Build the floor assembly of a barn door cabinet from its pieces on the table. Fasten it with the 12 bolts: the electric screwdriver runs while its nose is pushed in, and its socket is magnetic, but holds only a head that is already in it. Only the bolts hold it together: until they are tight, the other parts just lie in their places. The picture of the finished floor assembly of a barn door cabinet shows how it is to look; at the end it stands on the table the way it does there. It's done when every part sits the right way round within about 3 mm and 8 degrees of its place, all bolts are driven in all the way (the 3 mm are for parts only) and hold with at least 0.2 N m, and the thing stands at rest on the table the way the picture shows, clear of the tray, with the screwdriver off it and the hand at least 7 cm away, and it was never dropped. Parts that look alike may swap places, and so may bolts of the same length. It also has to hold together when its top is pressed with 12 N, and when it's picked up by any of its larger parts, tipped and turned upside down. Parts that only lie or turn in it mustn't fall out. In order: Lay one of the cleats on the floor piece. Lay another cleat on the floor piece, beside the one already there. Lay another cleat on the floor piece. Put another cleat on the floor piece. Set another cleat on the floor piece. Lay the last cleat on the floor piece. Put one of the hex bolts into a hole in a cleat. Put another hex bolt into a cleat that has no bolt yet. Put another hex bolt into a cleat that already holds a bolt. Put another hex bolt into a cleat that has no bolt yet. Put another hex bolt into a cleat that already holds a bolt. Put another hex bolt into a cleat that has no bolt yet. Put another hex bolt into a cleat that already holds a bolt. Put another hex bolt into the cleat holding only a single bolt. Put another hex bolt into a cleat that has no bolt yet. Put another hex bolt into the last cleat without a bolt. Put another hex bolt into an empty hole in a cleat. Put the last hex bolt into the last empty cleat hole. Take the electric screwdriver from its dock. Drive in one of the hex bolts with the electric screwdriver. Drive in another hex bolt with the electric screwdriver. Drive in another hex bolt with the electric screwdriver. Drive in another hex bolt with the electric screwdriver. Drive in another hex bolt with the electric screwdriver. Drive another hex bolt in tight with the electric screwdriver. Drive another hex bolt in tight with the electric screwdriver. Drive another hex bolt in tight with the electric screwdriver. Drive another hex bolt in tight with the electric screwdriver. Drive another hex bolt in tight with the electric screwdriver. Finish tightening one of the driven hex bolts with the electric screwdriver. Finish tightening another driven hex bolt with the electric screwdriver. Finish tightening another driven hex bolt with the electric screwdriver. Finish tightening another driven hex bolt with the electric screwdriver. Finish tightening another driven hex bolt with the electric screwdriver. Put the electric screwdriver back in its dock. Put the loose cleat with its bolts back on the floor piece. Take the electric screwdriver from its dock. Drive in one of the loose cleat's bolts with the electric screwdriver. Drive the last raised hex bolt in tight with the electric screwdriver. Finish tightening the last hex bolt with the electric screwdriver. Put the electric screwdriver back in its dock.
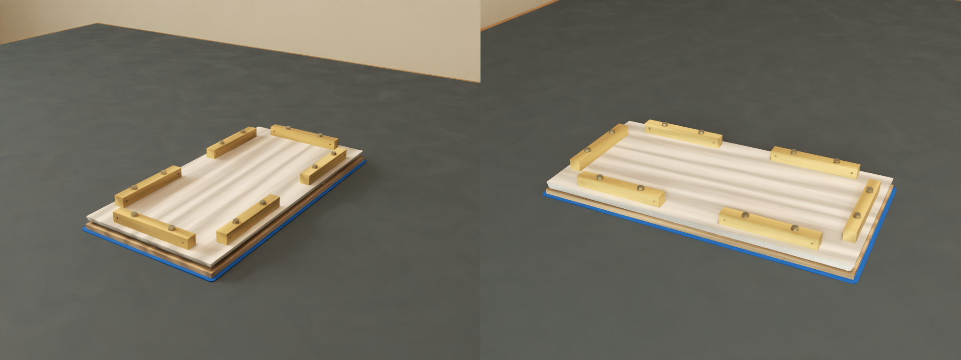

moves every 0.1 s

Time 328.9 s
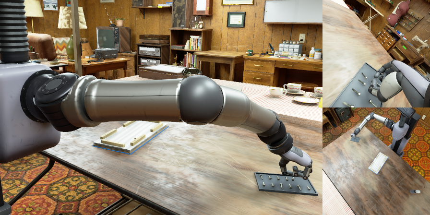C516 R590599444505597523598500479000t514530590i515549592m506536563r492534555e515531387

R463495506500488500500
R461502505500488500500
R467508504500489500500
R477510503500492500500
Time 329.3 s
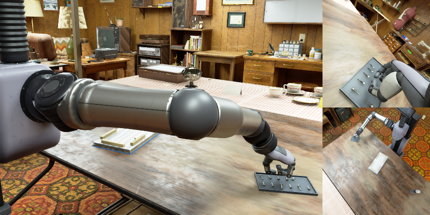C516 R579600445503597523600500491000t514530590i515549592m506536563r492534555e512534378

R487507502
hold
hold
hold
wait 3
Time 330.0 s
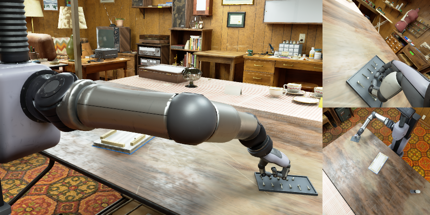C516 R577601445502597524600500494000t514530590i515549592m506536563r492534555e511536376

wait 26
R499500502
R500502504500501500500
R501504508500503500500
R501506512500504500500
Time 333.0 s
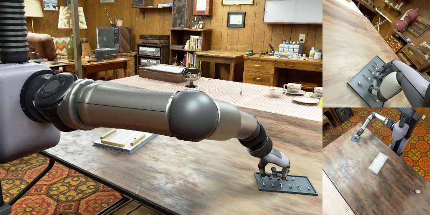C516 R577602447502597524600500493000t514530590i515549592m506536563r492534555e512535378

R501507513500504500500
R501508511500503500500
R500508507
R499506504
